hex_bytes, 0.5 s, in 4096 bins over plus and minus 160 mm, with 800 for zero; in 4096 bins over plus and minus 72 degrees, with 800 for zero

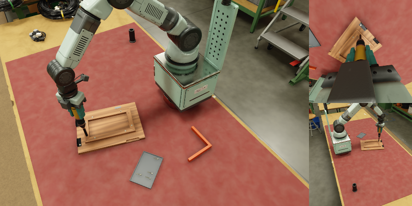R -326 738 583, -1 100 -2, -94 0 34, 32. Camera 1690, -1 76 65, 100 1 0

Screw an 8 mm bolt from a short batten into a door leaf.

80E8077F080E8039BEFFF
